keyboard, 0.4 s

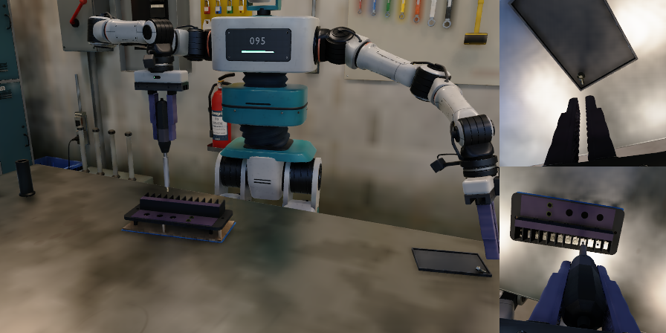R -224 254 1109, 0 100 0, -97 0 25, 33. L 512 439 814, 19 95 -23, 61 7 79, 9. Base. Camera 495, 0 29 96, 100 0 0

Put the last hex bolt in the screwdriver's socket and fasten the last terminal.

R> x33 L> f2
